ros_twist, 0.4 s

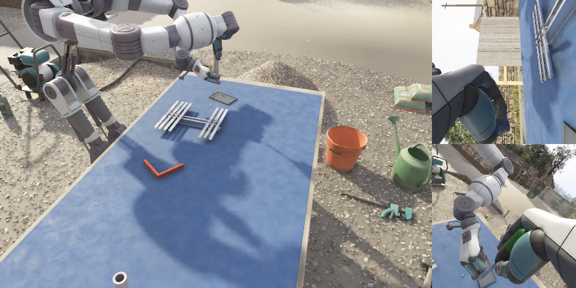R 751 125 346, -7 19 -98, -43 88 20, 21, tips 21 36 153, 33 78 155, 9 77 154. L 742 199 155, 79 37 -49, -54 79 -27, 0, tips 24 -50 133, 28 -65 135, 9 -54 84. Base. Camera 1231 -1426 968, -24 77 -59, 95 31 2

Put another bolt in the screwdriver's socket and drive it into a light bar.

right_twist: {linear: {x: -0.023, y: 0.122, z: -0.037}, angular: {x: 0.01, y: 0.00, z: 0.09}}
right_gripper: {position: 0.006}
right_thumb: {thumb_x: 0.000, thumb_y: 0.000, thumb_z: 0.000}
right_index: {index_x: 0.000, index_y: 0.000, index_z: 0.000}
right_middle: {middle_x: 0.000, middle_y: 0.000, middle_z: 0.000}
left_twist: {linear: {x: 0.004, y: -0.020, z: 0.021}, angular: {x: 0.27, y: -0.57, z: -0.33}}
left_gripper: {position: 0.000}
left_thumb: {thumb_x: 0.000, thumb_y: 0.000, thumb_z: 0.000}
left_index: {index_x: 0.000, index_y: 0.000, index_z: 0.000}
left_middle: {middle_x: 0.000, middle_y: 0.000, middle_z: 0.000}
cmd_vel: {linear: {x: 0.000, y: 0.000}, angular: {z: 0.000}}
